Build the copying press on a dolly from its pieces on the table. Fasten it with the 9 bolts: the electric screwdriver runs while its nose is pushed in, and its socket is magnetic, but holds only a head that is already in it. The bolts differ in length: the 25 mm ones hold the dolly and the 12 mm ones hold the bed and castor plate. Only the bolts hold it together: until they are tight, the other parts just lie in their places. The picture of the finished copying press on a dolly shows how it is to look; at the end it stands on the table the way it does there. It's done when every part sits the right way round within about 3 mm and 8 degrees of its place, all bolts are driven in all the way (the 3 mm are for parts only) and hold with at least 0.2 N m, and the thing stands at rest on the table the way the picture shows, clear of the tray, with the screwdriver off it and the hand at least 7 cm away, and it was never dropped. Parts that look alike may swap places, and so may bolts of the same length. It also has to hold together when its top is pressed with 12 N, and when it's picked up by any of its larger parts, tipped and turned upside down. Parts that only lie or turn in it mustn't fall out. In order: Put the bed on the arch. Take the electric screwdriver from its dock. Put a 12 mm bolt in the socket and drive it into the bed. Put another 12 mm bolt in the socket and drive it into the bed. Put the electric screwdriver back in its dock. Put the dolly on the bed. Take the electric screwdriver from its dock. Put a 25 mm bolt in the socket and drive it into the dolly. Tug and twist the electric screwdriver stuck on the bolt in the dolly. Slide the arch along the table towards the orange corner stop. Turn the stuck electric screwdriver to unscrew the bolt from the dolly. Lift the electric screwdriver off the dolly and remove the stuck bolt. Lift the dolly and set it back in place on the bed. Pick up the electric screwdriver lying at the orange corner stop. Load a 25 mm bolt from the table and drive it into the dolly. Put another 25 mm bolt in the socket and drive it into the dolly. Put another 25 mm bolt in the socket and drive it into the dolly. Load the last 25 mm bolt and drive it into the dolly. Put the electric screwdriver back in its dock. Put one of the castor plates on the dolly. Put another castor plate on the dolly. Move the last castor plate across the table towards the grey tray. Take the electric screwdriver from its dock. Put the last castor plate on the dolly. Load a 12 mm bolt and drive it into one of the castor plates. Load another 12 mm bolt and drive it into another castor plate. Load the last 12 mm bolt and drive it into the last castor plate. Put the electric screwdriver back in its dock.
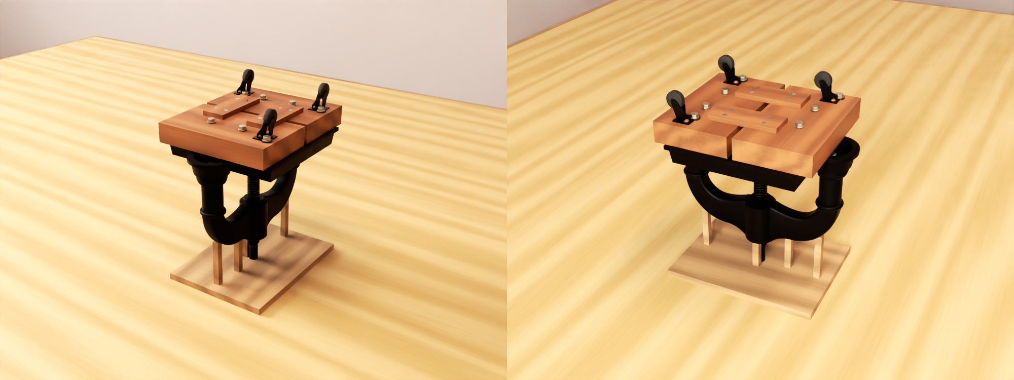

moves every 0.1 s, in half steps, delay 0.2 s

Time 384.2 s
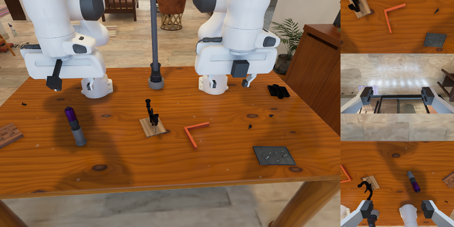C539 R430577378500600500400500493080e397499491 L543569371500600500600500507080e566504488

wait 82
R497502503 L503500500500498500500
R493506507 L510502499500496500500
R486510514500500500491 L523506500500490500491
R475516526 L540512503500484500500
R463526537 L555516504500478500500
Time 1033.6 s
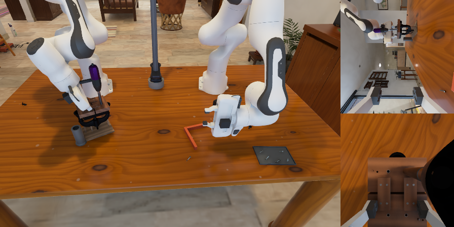C539 R414624423530594518550500414064e382498502 L536625404400500493500600500052e579520464

hold
hold
hold
hold
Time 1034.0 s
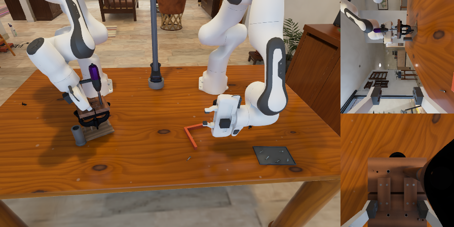C539 R414624423530594518550500414064e382498502 L536625404400500493500600500052e579520464

hold
hold
hold
hold
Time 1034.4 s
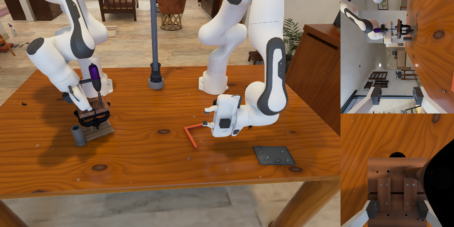C539 R414624423530594518550500414064e382498502 L536625404400500493500600500052e579520464

hold
hold
hold
hold
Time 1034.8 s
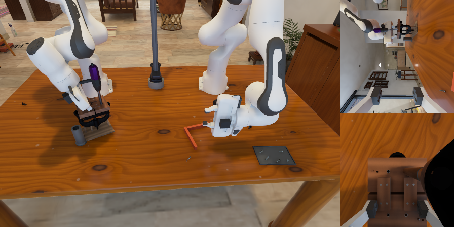C539 R414624423530594518550500414064e382498502 L536625404400500493500600500052e579520464

hold
R501500501
R503500503
R504500504
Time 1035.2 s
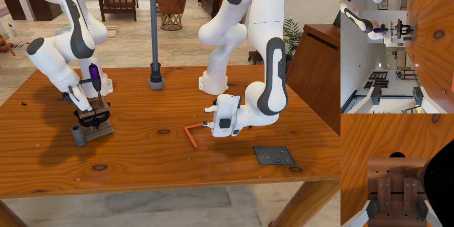C539 R414624423530594518550500414064e382498502 L536625404400500493500600500052e579520464

R506500506
R507502507
R507502507
R509502508
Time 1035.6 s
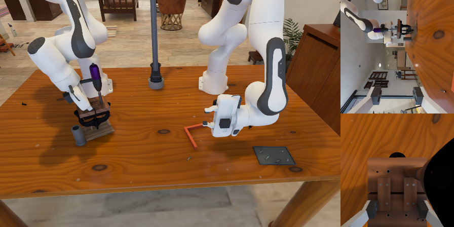C539 R414624423529594517550500414064e382498502 L536625404400500493500600500052e579520464

R510502510
R510504510
R510504510
R509502511
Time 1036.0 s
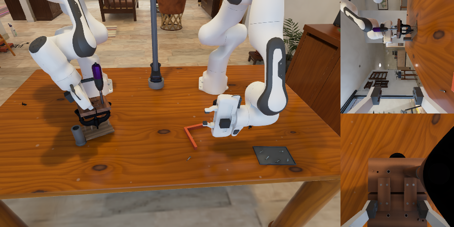C539 R415623424529594517550500413064e382498503 L536625404400500493500600500052e579520464

R509504511
R509506511
R509508511503498497500
R507508513
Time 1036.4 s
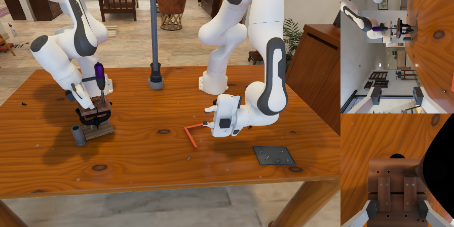C539 R416622424529594517550500413064e381498504 L536625404400500493500600500052e579520464

R507510513503498497500
R509512514503500497500
R510512515504500496500
R510512515
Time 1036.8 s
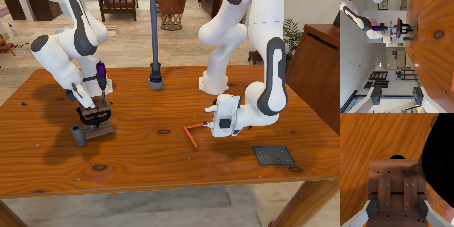C539 R417622425530594517550499414064e381498505 L536625404400500493500600500052e579520464

R510514515
R511516517504498499500
R514516517
R516516518
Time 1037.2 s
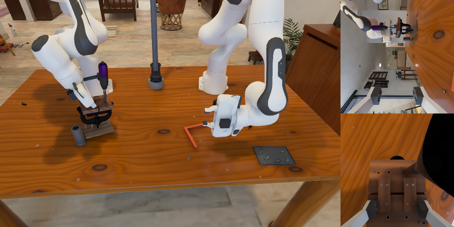C539 R418622426532593518550499414064e381498505 L536625404400500493500600500052e579520464

R517518523
R517520523
R516522524
R517522525
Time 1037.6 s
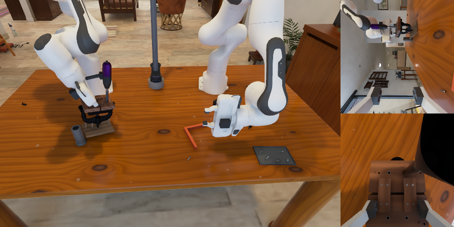C539 R420621427531593517550499414064e380498506 L536625404400500493500600500052e579520464

R516524527
R513524524
R509526523
R509526523
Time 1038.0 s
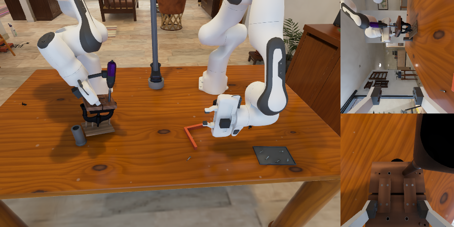C539 R422621428531593517550499413064e379498507 L536625404400500493500600500052e579520464

hold
hold
hold
hold
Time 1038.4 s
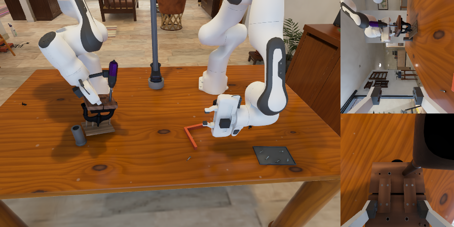C539 R423620429532593517550499413064e379498508 L536625404400500493500600500052e579520464

hold
hold
hold
hold
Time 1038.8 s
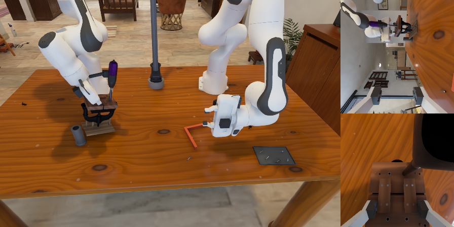C539 R423620429532593517550499413064e379498508 L536625404400500493500600500052e579520464

hold
hold
hold
hold
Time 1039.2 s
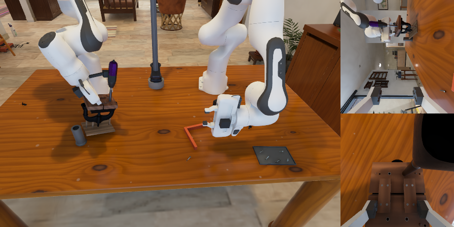C539 R423620429532593517550499413064e379498508 L536625404400500493500600500052e579520464

hold
hold
hold
hold
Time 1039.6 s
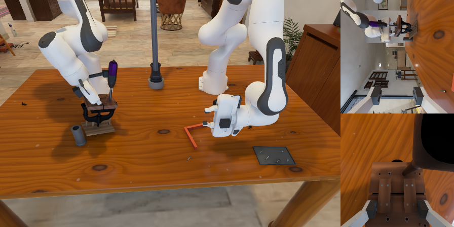C539 R423620429532593517550499413064e379498508 L536625404400500493500600500052e579520464

hold
hold
hold
hold
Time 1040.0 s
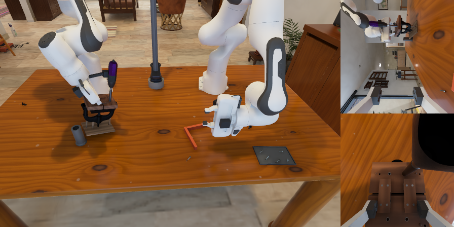C539 R423620429532593517550498413064e379498508 L536625404400500493500600500052e579520464

hold
hold
hold
hold
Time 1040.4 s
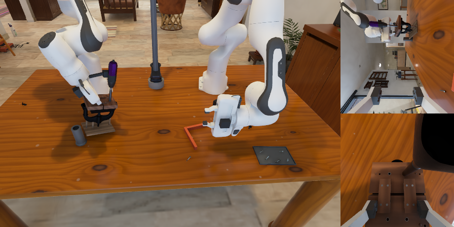C539 R423620429532593517550498413064e379498508 L536625404400500493500600500052e579520464

hold
hold
hold
hold
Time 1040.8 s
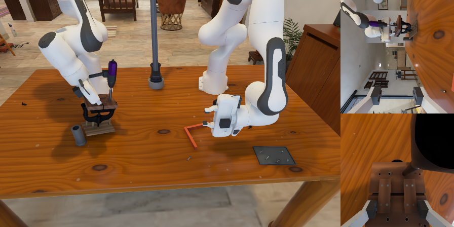C539 R423620429532593517550499413064e379498508 L536625404400500493500600500052e579520464

hold
hold
hold
hold
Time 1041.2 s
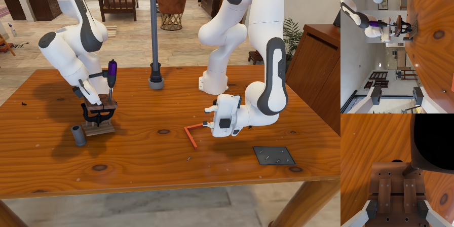C539 R423620429532593517550498413064e379498508 L536625404400500493500600500052e579520464

hold
hold
hold
hold
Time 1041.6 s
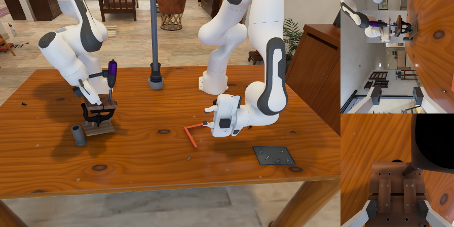C539 R423620429532593517550499413064e379498508 L536625404400500493500600500052e579520464

hold
hold
hold
hold
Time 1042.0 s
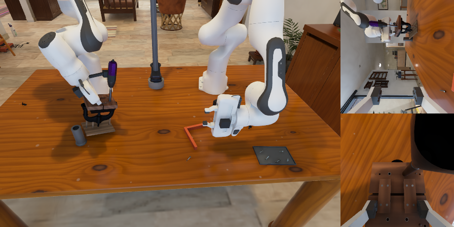C539 R423621429532593517550498413064e379498508 L536625404400500493500600500052e579520464

hold
hold
hold
hold
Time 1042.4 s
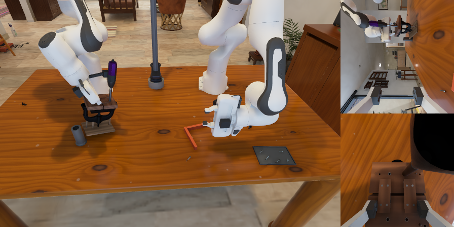C539 R423621429532593517550498413064e379498508 L536625404400500493500600500052e579520464

hold
hold
hold
hold
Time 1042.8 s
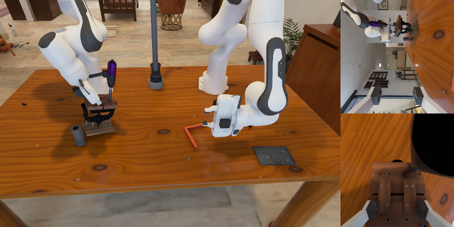C539 R423621429532593517550499413064e379498508 L536625404400500493500600500052e579520464

hold
hold
hold
hold
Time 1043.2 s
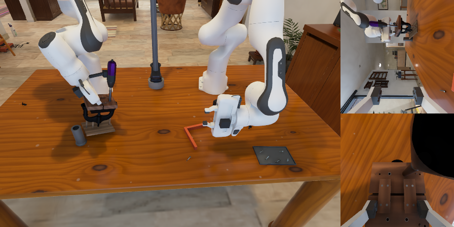C539 R423621429532593517550499413064e379498508 L536625404400500493500600500052e579520464

hold
hold
hold
hold
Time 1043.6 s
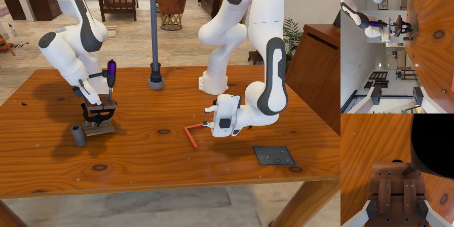C539 R423621429532593517550499413064e379498508 L536625404400500493500600500052e579520464

hold
hold
hold
hold
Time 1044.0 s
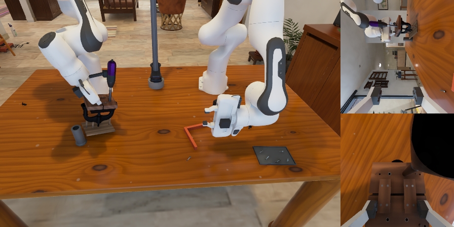C539 R423621429532593517550499413064e379498508 L536625404400500493500600500052e579520464

hold
hold
hold
hold
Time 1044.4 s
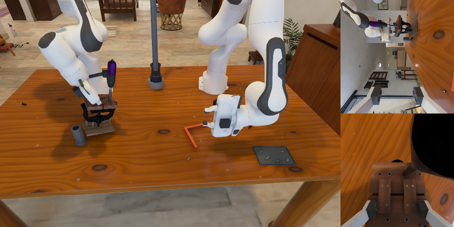C539 R423621429532593517550499413064e379498508 L536625404400500493500600500052e579520464

hold
hold
hold
hold
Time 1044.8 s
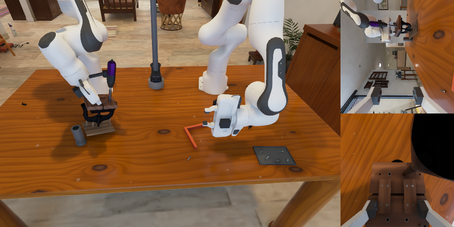C539 R423621429532593517550499413064e379498508 L536625404400500493500600500052e579520464

hold
hold
hold
hold
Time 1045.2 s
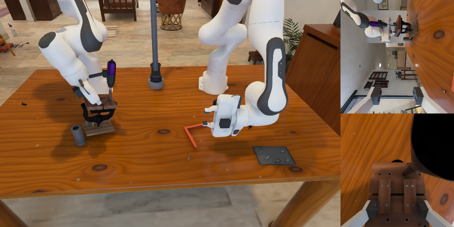C539 R423621429532593517550499413064e379498508 L536625404400500493500600500052e579520464

hold
hold
hold
hold
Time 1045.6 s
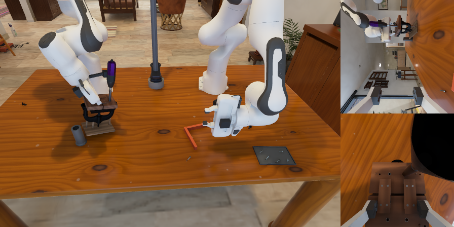C539 R423621429532593517550499413064e379498508 L536625404400500493500600500052e579520464

hold
hold
hold
hold
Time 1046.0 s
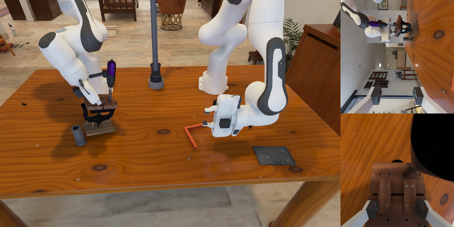C539 R423621429532593517550499413064e379498508 L536625404400500493500600500052e579520464

hold
hold
hold
hold
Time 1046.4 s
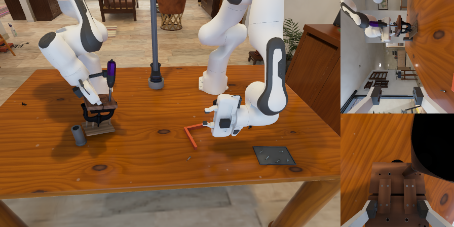C539 R423621429532593517550499413064e379498508 L536625404400500493500600500052e579520464

hold
hold
hold
hold
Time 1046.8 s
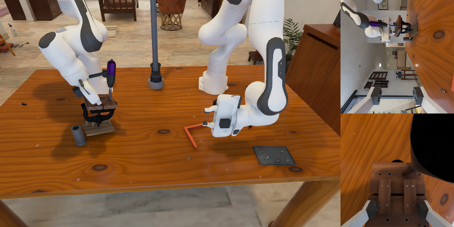C539 R423621429532593517550499413064e379498508 L536625404400500493500600500052e579520464

hold
hold
hold
hold
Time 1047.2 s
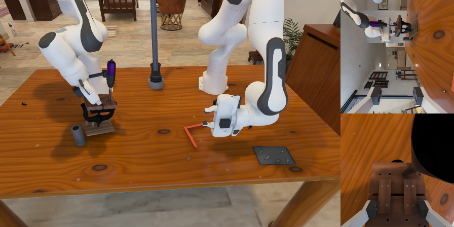C539 R423621429532593517550499413064e379498508 L536625404400500493500600500052e579520464

hold
hold
hold
hold
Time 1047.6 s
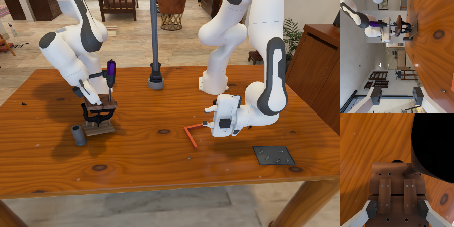C539 R423621429532593517550499413064e379498508 L536625404400500493500600500052e579520464

R504526516504498499500
hold
hold
hold
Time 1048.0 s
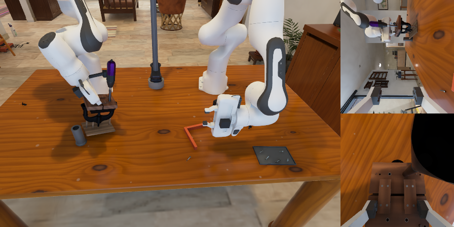C539 R423621429532593517550499413064e379498508 L536625404400500493500600500052e579520464

hold
hold
hold
hold
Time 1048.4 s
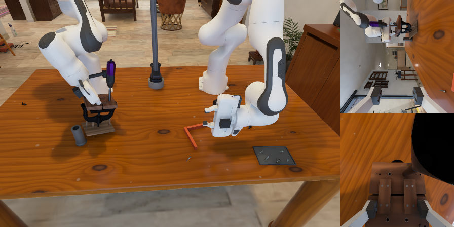C539 R423621429532593517550499413064e379498508 L536625404400500493500600500052e579520464

hold
hold
hold
hold
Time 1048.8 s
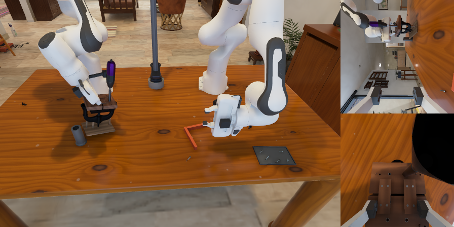C539 R423621429532593517550499413064e379498508 L536625404400500493500600500052e579520464

hold
hold
hold
hold
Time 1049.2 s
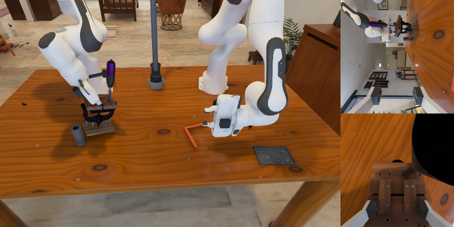C539 R423621429532593517550499413064e379498508 L536625404400500493500600500052e579520464

hold
hold
hold
hold
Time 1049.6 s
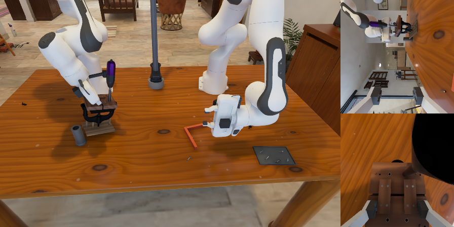C539 R423621429532593517550499413064e379498508 L536625404400500493500600500052e579520464

hold
hold
hold
hold
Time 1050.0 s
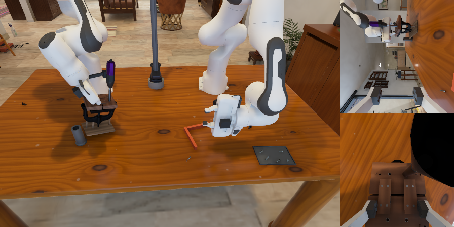C539 R423621429532593517550499413064e379498508 L536625404400500493500600500052e579520464

hold
hold
hold
hold
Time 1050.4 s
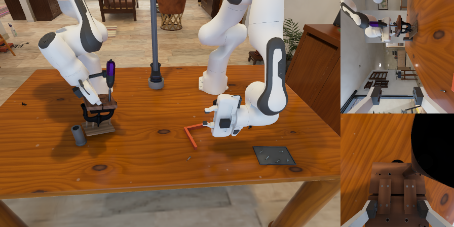C539 R423621429532593517550499413064e379498508 L536625404400500493500600500052e579520464

hold
hold
hold
hold
